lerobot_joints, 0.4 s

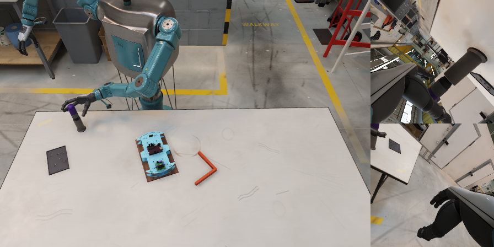R joints -1 143 -55 115 66 22 50, 347 -553 237, 2 -8 -100, 100 6 2, 68, tips 15 5 125, 21 88 126, 4 88 125. L joints 69 6 -113 87 -40 -69 26, 545 -75 136, 99 16 0, -16 99 0, 96, tips 15 12 123, 21 -104 125, 4 -106 125. Torso joints 295. Base. Camera 1075 877 1148, -56 -31 -77, -48 88 -1
{"right_j1.pos": -0.7, "right_j2.pos": 142.8, "right_j3.pos": -54.7, "right_j4.pos": 115.0, "right_j5.pos": 65.8, "right_j6.pos": 21.6, "right_j7.pos": 50.4, "right_grip.pos": 71, "right_thumb_x.pos": 15.0, "right_thumb_y.pos": 5.1, "right_thumb_z.pos": 124.5, "right_index_x.pos": 21.3, "right_index_y.pos": 88.1, "right_index_z.pos": 125.6, "right_middle_x.pos": 4.1, "right_middle_y.pos": 88.5, "right_middle_z.pos": 125.2, "left_j1.pos": 69.3, "left_j2.pos": 5.7, "left_j3.pos": -113.3, "left_j4.pos": 87.4, "left_j5.pos": -40.0, "left_j6.pos": -69.0, "left_j7.pos": 26.1, "left_grip.pos": 100, "left_thumb_x.pos": 15.1, "left_thumb_y.pos": 12.1, "left_thumb_z.pos": 123.0, "left_index_x.pos": 21.0, "left_index_y.pos": -103.9, "left_index_z.pos": 124.8, "left_middle_x.pos": 4.1, "left_middle_y.pos": -106.0, "left_middle_z.pos": 124.9, "t1.pos": 295.2, "forward.pos": 0.0, "left.pos": 0.0, "turn_left.pos": 0.0}

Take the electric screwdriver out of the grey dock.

{"right_j1.pos": -0.5, "right_j2.pos": 142.9, "right_j3.pos": -54.7, "right_j4.pos": 115.1, "right_j5.pos": 65.9, "right_j6.pos": 21.5, "right_j7.pos": 50.3, "right_grip.pos": 71, "right_thumb_x.pos": 15.1, "right_thumb_y.pos": 5.0, "right_thumb_z.pos": 124.5, "right_index_x.pos": 21.3, "right_index_y.pos": 87.8, "right_index_z.pos": 125.6, "right_middle_x.pos": 4.2, "right_middle_y.pos": 88.7, "right_middle_z.pos": 125.2, "left_j1.pos": 71.8, "left_j2.pos": 5.2, "left_j3.pos": -111.9, "left_j4.pos": 77.2, "left_j5.pos": -40.4, "left_j6.pos": -59.5, "left_j7.pos": 32.3, "left_grip.pos": 100, "left_thumb_x.pos": 15.2, "left_thumb_y.pos": 12.0, "left_thumb_z.pos": 123.0, "left_index_x.pos": 21.5, "left_index_y.pos": -106.1, "left_index_z.pos": 123.6, "left_middle_x.pos": 4.0, "left_middle_y.pos": -105.4, "left_middle_z.pos": 124.8, "t1.pos": 294.5, "forward.pos": 0.0, "left.pos": 0.0, "turn_left.pos": 0.0}
